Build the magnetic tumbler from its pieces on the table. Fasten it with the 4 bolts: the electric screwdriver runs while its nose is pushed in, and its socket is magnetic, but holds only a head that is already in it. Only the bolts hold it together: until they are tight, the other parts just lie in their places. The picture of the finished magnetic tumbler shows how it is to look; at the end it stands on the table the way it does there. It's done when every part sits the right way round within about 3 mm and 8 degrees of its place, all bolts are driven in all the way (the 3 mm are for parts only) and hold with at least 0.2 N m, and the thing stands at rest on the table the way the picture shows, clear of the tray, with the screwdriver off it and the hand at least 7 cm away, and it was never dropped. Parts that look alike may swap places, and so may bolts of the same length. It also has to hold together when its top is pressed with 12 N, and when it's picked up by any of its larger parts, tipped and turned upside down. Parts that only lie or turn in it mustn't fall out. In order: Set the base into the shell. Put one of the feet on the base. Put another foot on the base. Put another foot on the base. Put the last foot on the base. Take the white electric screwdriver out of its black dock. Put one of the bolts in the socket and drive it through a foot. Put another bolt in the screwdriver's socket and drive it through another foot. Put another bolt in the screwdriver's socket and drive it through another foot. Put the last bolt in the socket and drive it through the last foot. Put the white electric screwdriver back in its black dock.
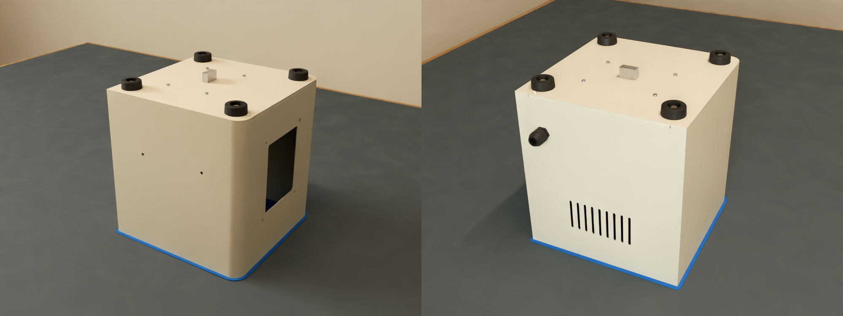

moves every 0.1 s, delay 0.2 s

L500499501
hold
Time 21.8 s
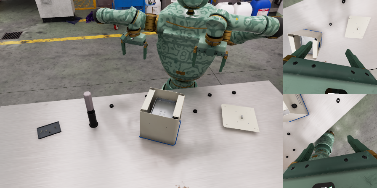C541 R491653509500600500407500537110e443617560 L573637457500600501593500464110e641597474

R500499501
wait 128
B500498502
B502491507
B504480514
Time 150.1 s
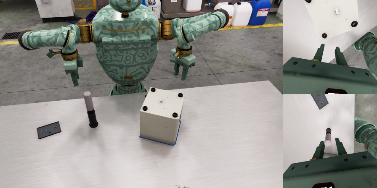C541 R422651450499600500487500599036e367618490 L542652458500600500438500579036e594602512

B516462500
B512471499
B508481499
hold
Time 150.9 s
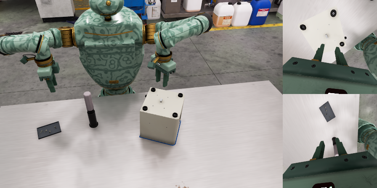C541 R402651440500600500487500599036e344618478 L522652448500600500438500579036e571602500

hold
hold
hold
hold
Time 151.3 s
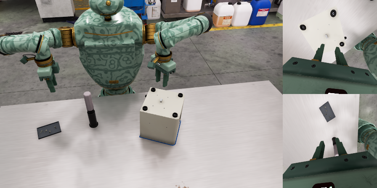C541 R402651440500600500487500599036e344618478 L522652448500600500438500579036e572602500

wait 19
R496499502 L497494500
R489498503500501500500 L490484500500499500500
R481506505500506500497 L477479501500495500500
R475521507500514500507 L462480501500490500500
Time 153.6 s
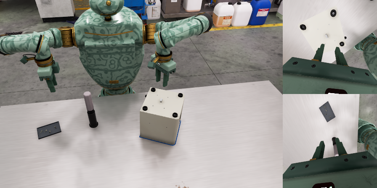C541 R401651440499600500487500599036e344618479 L522651448500600500438500579036e571602500

R473533507500520500494 L452486501500486500504
R474536506500523500500 L450492501500483500500
R476536506500525500489 L451496501500481500504
R478535505500526500500 L451499500500481501500
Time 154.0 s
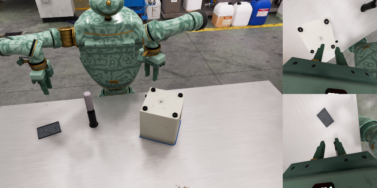C541 R390661443500600500510500599027e334627487 L504643448501600500426500567040e558596492

R478535504500526500494 L450501500499482501503
R479535504500525500500 L451503501499482501500
R480536505500525500494 L451504501500481501504
R481537505500525500500 L451506500500481501500
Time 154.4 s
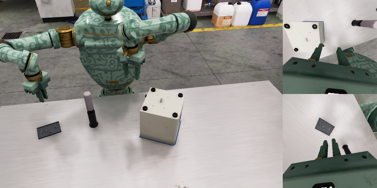C541 R381675444500600501543500590015e329633493 L486643448501600500412501547047e547594485

R483537505499522500500 L451509500500482500504
R486536504499518501500 L450511500500482500500
R490531503500512501500 L451513500499482501500
R494524502500505500500 L453516500499481501500
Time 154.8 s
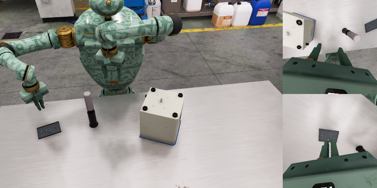C541 R372693447500600500574500567007e324641502 L461646449501600501402501518055e524596476

R497515501 L457519501499483501500
R499506501 L462522502499486501500
L472522501499491501504
L484521500
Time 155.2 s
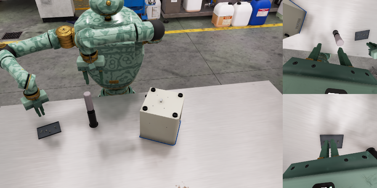C541 R370702447499600501579500561007e324643503 L444653449501600501400501494055e511600474

L493516499
L498507500500500500497
hold
hold
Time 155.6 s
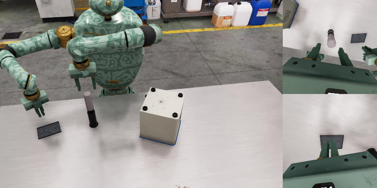C541 R370703447499600501579500561007e324643503 L435661449501600500401501486059e504605472

hold
hold
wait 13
L499508499
L497520497500501500500
